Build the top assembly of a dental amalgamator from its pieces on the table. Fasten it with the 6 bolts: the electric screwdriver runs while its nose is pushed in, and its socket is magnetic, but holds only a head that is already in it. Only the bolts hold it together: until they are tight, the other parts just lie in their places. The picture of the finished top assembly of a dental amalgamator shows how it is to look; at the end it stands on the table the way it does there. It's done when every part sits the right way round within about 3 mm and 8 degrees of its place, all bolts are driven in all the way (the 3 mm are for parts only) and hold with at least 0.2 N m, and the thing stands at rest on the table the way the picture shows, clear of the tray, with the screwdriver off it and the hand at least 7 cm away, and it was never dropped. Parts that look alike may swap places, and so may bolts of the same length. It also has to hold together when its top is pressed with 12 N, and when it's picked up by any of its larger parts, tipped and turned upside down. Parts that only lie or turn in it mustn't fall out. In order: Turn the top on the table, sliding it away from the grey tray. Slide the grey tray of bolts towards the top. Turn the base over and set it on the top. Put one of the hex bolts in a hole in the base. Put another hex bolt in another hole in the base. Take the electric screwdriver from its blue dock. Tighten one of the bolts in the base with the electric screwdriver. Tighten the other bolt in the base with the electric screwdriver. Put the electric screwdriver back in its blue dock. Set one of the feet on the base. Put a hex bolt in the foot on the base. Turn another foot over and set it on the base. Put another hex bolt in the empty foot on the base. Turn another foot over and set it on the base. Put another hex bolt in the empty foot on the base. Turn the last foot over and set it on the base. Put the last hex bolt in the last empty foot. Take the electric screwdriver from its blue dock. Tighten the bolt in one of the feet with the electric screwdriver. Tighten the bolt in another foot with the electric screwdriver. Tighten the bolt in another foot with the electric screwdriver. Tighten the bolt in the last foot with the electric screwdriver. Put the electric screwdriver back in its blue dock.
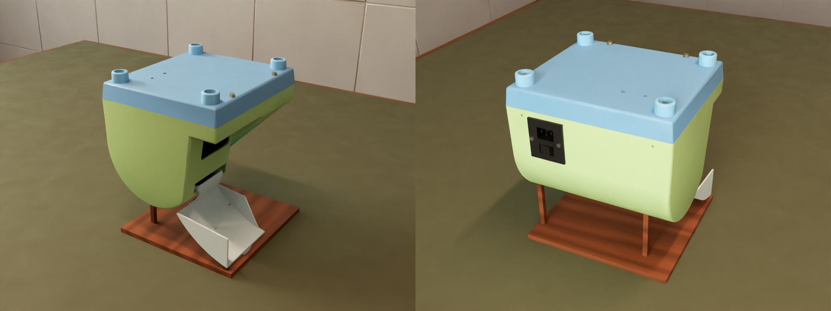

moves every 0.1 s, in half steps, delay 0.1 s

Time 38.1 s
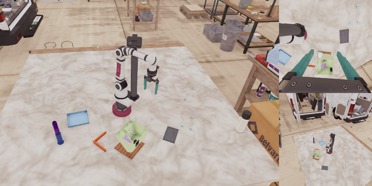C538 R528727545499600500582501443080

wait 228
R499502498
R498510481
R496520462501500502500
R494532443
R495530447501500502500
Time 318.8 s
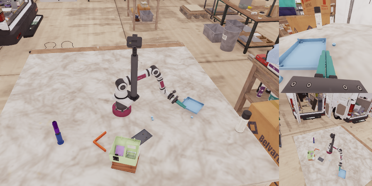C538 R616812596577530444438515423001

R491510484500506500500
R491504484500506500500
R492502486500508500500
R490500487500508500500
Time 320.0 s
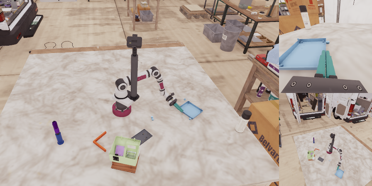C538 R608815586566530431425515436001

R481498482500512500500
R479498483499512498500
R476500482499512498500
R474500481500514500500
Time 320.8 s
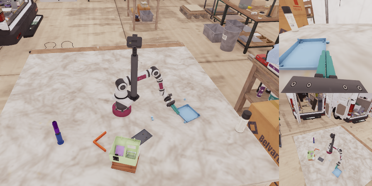C538 R597815579552530420414515451001

R462502480500514500500
R460500481500512500500
R459498482499510498500
R457498482499506498500
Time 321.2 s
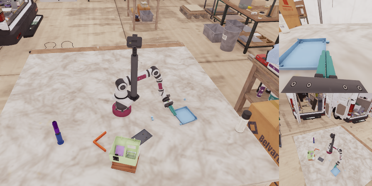C538 R589815574543530415410515460001

R457500482500504500500
R458500480
R458500480
R459500482
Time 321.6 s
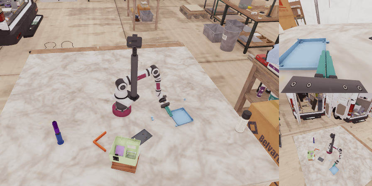C538 R580815570541530414409516462001

R459500483
R461500483
R460500481
R459500482
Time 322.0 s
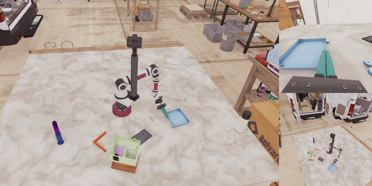C538 R571815567541530414409516462001

R459498483
R461498483
R461500483
R469500486
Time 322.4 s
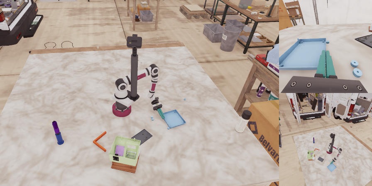C538 R563815563541530414409516462001

R477500488
R486500493
hold
R500500500500502500500
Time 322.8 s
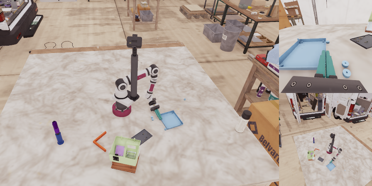C538 R557815560541530414409515462001

hold
hold
hold
hold
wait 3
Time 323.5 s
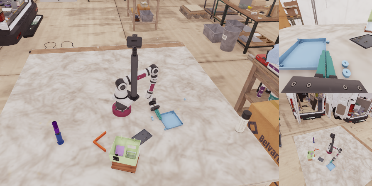C538 R557815560540530413408515463001

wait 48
R506494504499498498500
R520482511499494498500
R538474520500488500500
R559470532500480500500
R575474545500472500500
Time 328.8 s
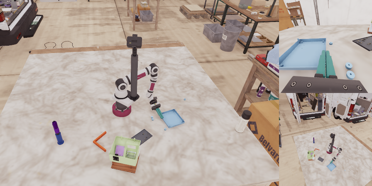C538 R562812563544530415410515459001

R584484554499466498500
R585492560499462498500
R582494564499462498500
R577496566500462500500
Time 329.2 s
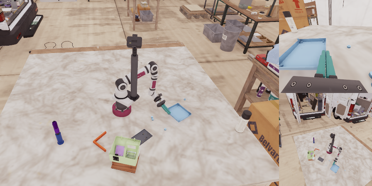C538 R579808574562530428422515439001

R571498569500462500500
R566498573500462500500
R561500575502462499500
R555500576502462499500
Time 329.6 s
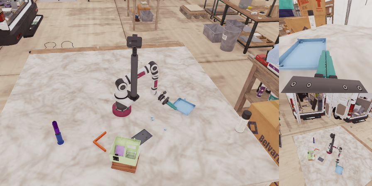C538 R594807588579530447441514421001

R547502579502462499500
R541502580500460500500
R535500581500460500500
R529498581502462499500
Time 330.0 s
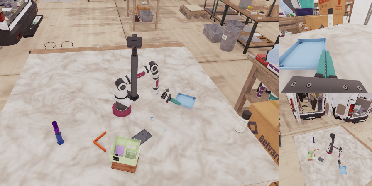C538 R605807605591530470465515408001

R520498581502462499500
R513500582500462500500
R508500580500462500500
R502502576502462499500
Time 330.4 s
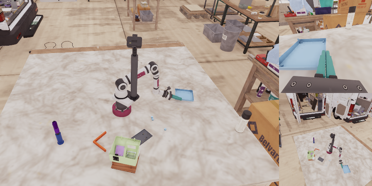C538 R610807622595530496491515401001

R499504571503466501500
R496504563501470502500
R495506551500476500500
R494508540502482499500
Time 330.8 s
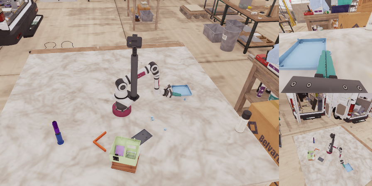C538 R610808638593530519515515402001

R495512527503486501500
R496512515501492502500
R499506507500496500500
hold
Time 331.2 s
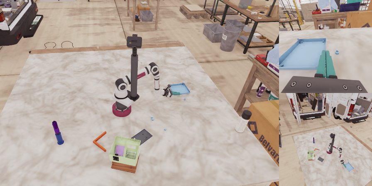C538 R609810644591530528525515404001

hold
hold
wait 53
R503510497
R503524492500502500500
